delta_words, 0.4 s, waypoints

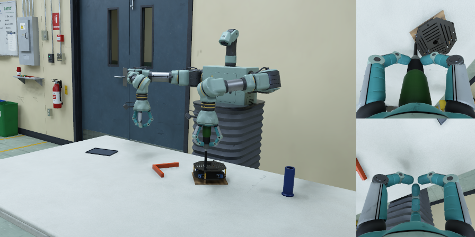R -184 389 1807, 1 100 -1, 10 1 100, 11, tips 0 -13 133, 12 7 132, -12 7 133. L 127 368 1386, -1 100 0, -5 0 100, 23, tips 0 19 131, 17 -10 132, -18 -10 132. Base. Camera 538, 1 18 98, 100 -3 0

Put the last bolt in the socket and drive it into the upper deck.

R near 1 open 1t500500499i500500500m500500500 L left 1 down 9 tipaway 0 close 15t500485490i477513480m525513479 B500500500
